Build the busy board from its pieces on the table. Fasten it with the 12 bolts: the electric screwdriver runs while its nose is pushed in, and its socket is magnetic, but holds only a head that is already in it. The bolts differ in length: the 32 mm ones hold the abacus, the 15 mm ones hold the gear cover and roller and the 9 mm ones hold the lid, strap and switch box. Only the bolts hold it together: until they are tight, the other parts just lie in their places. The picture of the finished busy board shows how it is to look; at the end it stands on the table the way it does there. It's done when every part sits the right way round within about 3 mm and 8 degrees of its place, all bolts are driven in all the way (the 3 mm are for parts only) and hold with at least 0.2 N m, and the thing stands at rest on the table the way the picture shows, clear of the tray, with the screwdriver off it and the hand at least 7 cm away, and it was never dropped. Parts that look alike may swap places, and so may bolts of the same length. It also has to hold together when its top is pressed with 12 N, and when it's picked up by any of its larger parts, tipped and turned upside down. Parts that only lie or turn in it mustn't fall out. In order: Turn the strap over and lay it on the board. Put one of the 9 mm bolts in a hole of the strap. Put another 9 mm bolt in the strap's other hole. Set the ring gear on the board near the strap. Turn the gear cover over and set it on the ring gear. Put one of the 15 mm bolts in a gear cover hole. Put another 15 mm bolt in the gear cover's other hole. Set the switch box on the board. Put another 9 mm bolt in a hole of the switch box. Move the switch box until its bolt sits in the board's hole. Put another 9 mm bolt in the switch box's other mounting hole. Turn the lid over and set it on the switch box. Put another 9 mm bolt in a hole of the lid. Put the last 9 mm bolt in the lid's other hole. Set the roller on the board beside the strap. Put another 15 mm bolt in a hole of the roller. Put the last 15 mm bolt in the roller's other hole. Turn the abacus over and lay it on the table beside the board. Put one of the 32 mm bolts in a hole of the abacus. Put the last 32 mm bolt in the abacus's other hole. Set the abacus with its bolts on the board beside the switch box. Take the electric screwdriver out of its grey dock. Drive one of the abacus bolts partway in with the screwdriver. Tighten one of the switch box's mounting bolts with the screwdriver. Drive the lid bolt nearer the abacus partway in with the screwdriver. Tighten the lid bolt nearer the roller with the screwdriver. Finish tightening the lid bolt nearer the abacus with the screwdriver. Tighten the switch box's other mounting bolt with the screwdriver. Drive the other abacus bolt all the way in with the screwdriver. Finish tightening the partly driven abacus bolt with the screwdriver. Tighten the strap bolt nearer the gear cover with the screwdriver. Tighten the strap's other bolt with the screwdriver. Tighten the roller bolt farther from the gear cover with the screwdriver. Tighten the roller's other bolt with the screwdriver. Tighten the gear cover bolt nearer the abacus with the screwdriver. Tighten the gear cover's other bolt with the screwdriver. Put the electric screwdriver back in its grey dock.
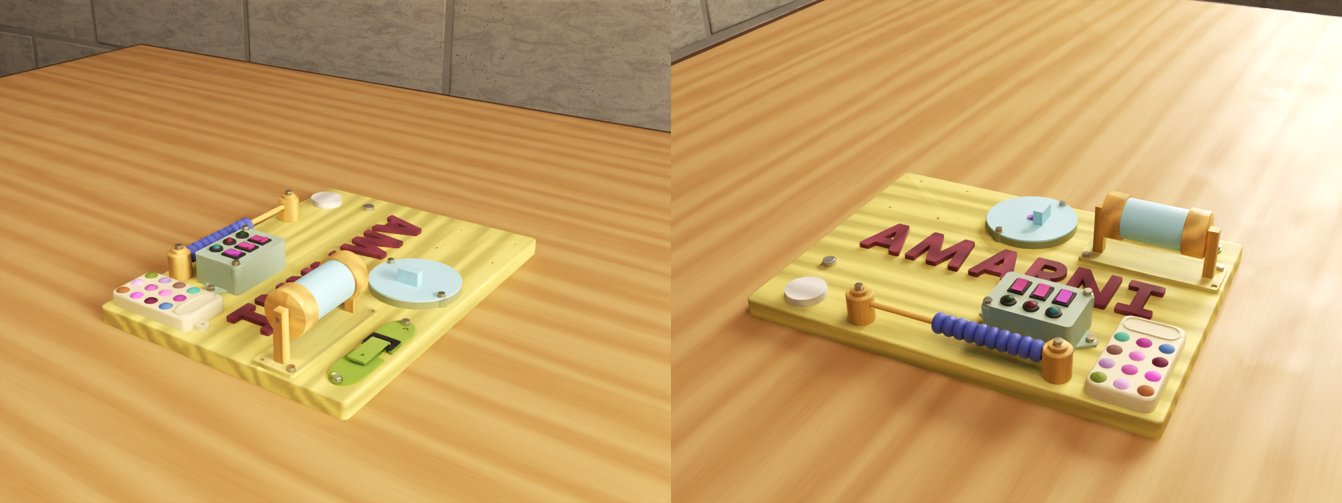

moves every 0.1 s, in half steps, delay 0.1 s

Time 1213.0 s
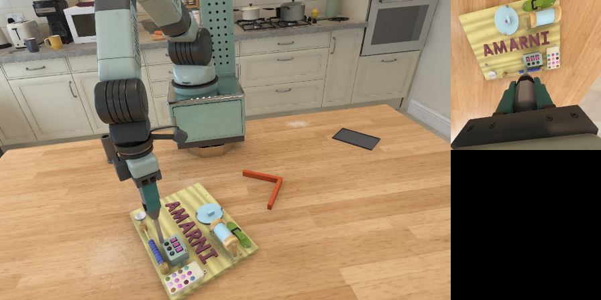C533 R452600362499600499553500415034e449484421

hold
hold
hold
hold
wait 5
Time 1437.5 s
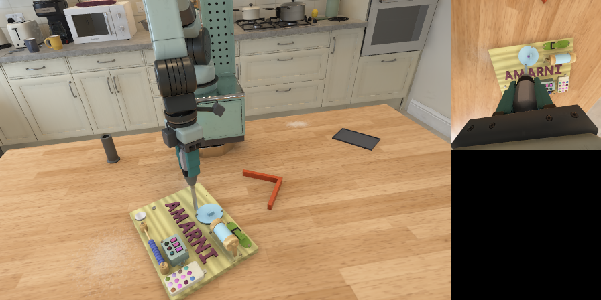C533 R470597387499600500558500418034e460472433

R459476503500496500500
R434480507500494500500
R415484515500494500500
R405484518500492500500
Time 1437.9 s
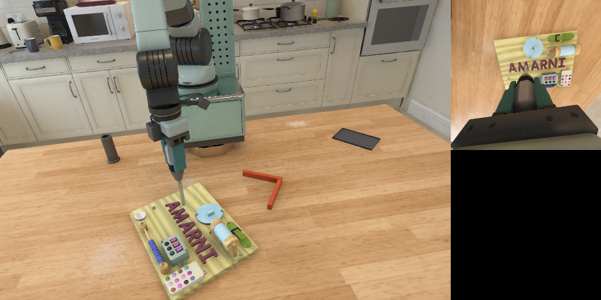C533 R458593389499600499561500420034e454469438

R398482524500492500500
R397480531500492500500e446490539
R399480539500492500500
R402482546500490500500
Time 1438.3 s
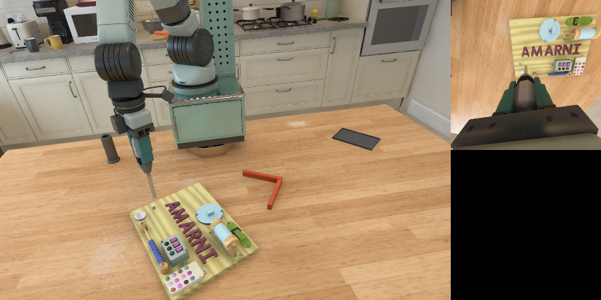C533 R437590395500600499565500424034e443467446

R407484551500490500500
R411484553501492502500
R413482559501492502500
R417478566500490500500
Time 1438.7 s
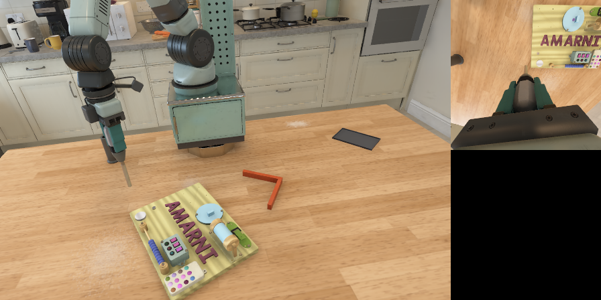C533 R419587406499600499570500429034e438465455

R422480570500490500500
R425482573500492500500
R429484576500492500500
R433486580500492500500
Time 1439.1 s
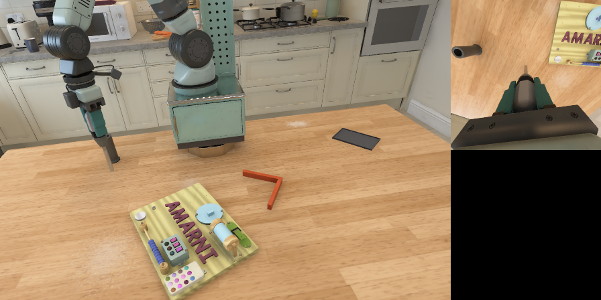C533 R403583421500600499575499434034e434463466

R441484585501490502500
R449482588501490502500e498492548
R455482591500490500500
R460484591502492499500
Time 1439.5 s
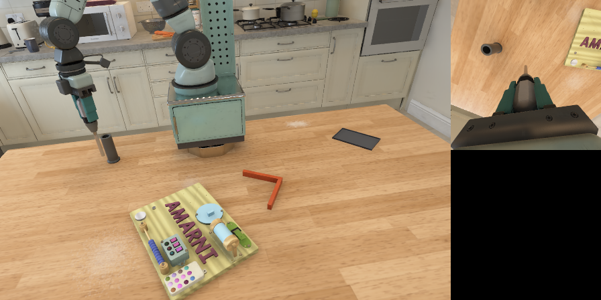C533 R392580439500600499579500439034e434461476

R462482596502492499500
R467482592501490502500
R473486586501492502500
R481494575500492500500
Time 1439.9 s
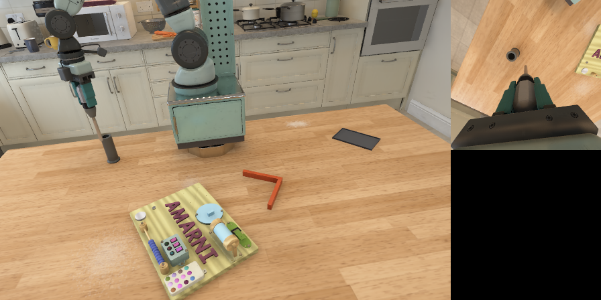C533 R385577458499600499583500444034e437460483

R487498561
R492500540500496500500
R496500522
hold
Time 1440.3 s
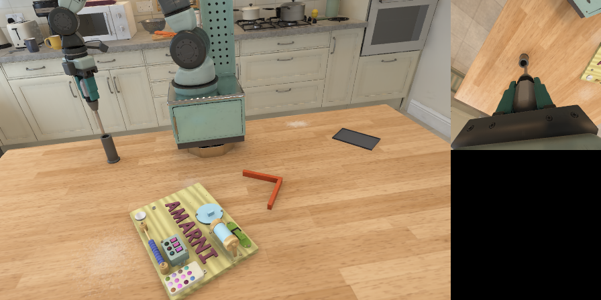C533 R383577467500600499585500447034e437460486

hold
hold
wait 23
R501504502
R501514506
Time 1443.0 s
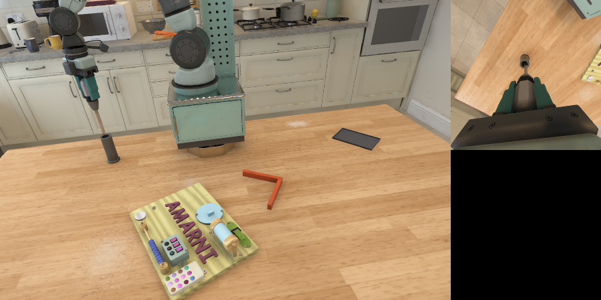C533 R383578467500600499585500447034e437460486

R502522508
R501526506
R502526504
R499526503
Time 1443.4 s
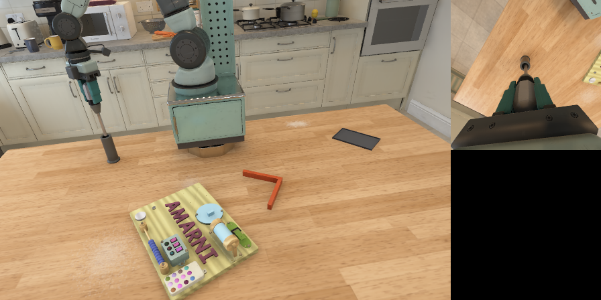C533 R383583469500600499585500447034e433461486

R497534499
R497544499
R497556499
R498562501
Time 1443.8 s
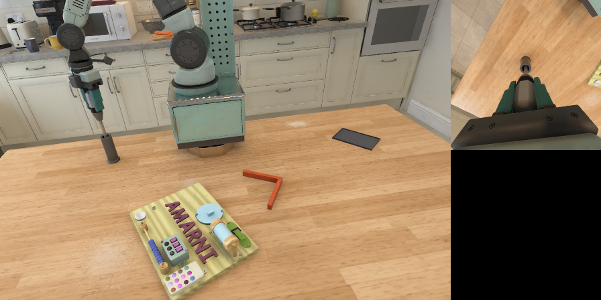C533 R383591469500600499585500447034e425465485

R501560502
R500550500
R500538500
R500526500
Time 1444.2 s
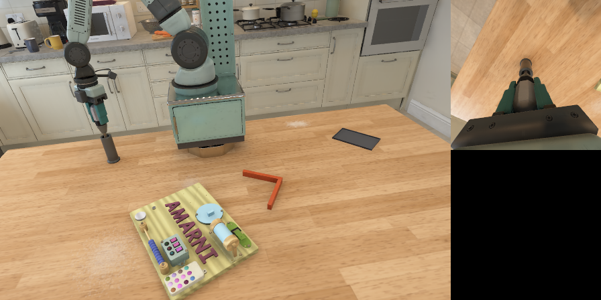C533 R383603469500600499585500447034e415471483

R500516500
R500512500
R500506500
hold
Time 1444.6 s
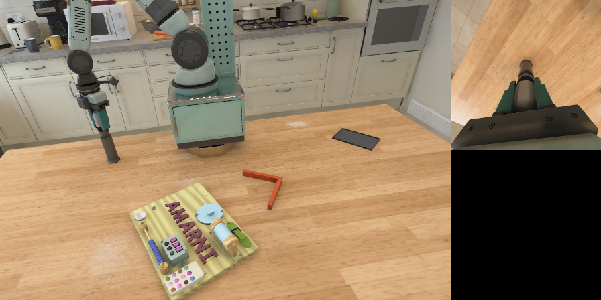C533 R383607469500600499585500447034e413473482

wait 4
R500500500500500500522
hold
R500500500
hold
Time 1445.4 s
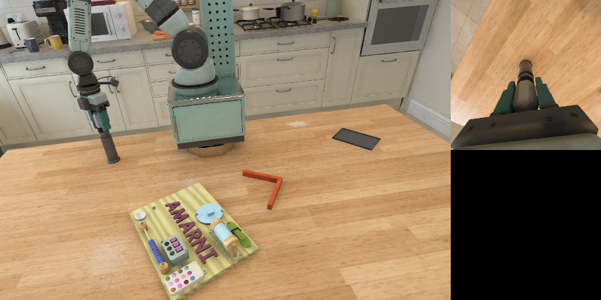C533 R383607469500600499585500447054e413473482

hold
hold
R500498500
R500486500e510492511
R499472498500500500505
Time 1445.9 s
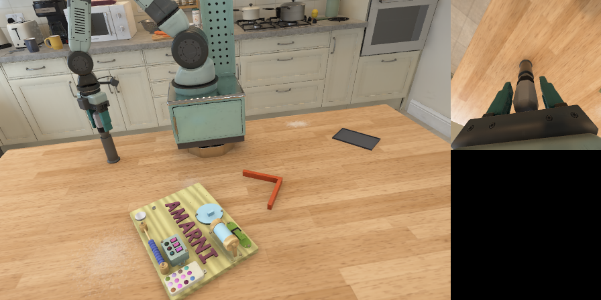C533 R383606469500600499585500447056e413472483

R496454497
R495440496500500500504
R496428497
R497424499500500500504
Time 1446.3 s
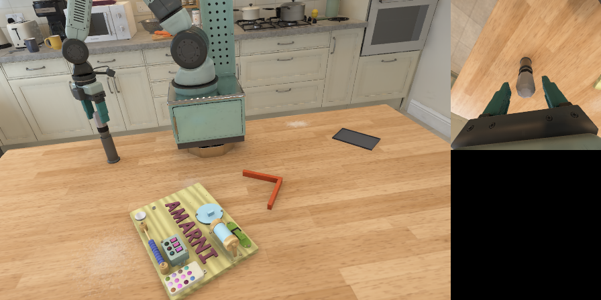C533 R382594468499600499585500447065e423466485

R500426500
R500438500
R503454501
R503472501
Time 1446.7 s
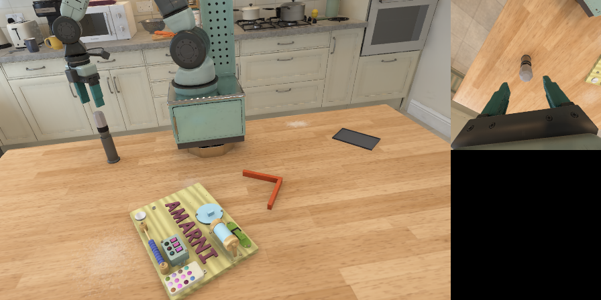C533 R382581468499600499585500447069e434461486

R503488501
R501496502500500500504
hold
hold
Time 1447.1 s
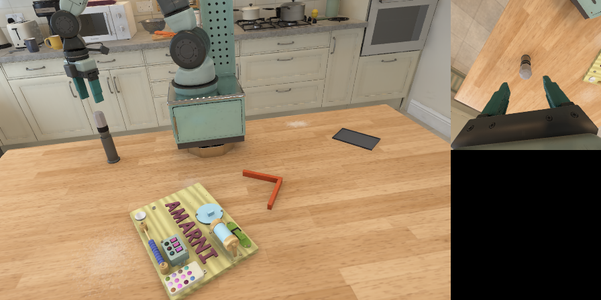C533 R383579468499600499585500447073e435460487

R500502500500500500497
hold
hold
hold
